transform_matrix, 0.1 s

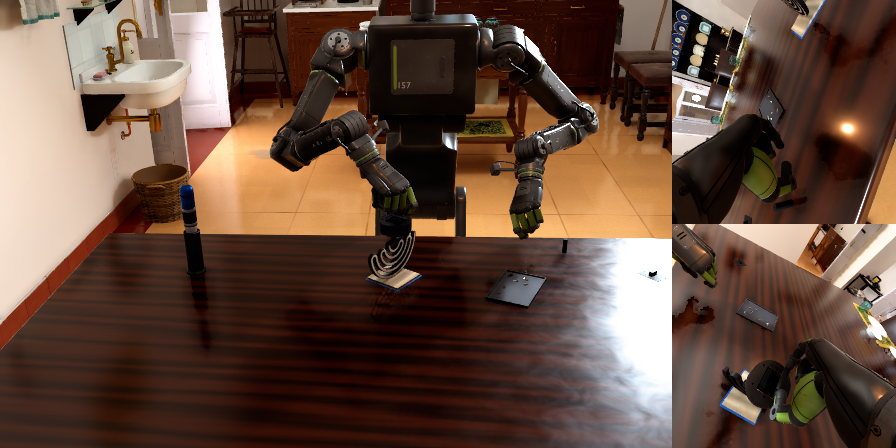R 491 -61 166, -9 0 -100, 54 84 -4, 19, tips 16 23 107, 17 71 107, 6 44 67, -10 42 59, -21 40 54. L 334 272 43, 19 32 -93, -87 50 0, 10, tips 17 -29 106, 18 -65 108, 6 -43 74, -10 -40 66, -21 -39 59. Base. Camera 2046 0 828, -91 -11 -40, -11 99 -4
right matrix: -0.839 0.537 -0.087 0.491 0.538 0.843 0.004 -0.061 0.076 -0.043 -0.996 0.166; gripper: 0.019; thumb: 0.016 0.023 0.107; index: 0.017 0.071 0.107; middle: 0.006 0.044 0.067; ring: -0.010 0.042 0.059; little: -0.021 0.040 0.054
left matrix: -0.464 -0.865 0.190 0.334 -0.804 0.501 0.319 0.272 -0.371 -0.005 -0.929 0.043; gripper: 0.010; thumb: 0.017 -0.029 0.106; index: 0.018 -0.065 0.108; middle: 0.006 -0.043 0.074; ring: -0.010 -0.040 0.066; little: -0.021 -0.039 0.059
base: 0.000 0.000 0.000

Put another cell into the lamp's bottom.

right matrix: -0.840 0.536 -0.085 0.491 0.537 0.843 0.006 -0.061 0.075 -0.041 -0.996 0.165; gripper: 0.004; thumb: 0.017 0.026 0.105; index: 0.018 0.069 0.106; ring: -0.010 0.041 0.059
left matrix: -0.464 -0.865 0.189 0.334 -0.804 0.501 0.321 0.318 -0.373 -0.003 -0.928 0.049; index: 0.017 -0.065 0.108; ring: -0.010 -0.040 0.065; little: -0.021 -0.039 0.060
